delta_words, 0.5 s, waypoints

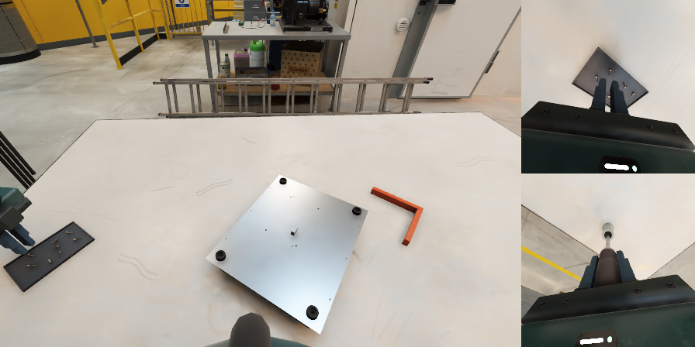R 682 234 156, 0 100 0, 61 0 79, 30. L -507 450 291, 0 100 0, 9 0 100, 10. Base. Camera 501, 0 65 76, 100 0 0

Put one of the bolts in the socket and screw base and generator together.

R up 1 close 29 L left 3 down 36 cw 3 open 1
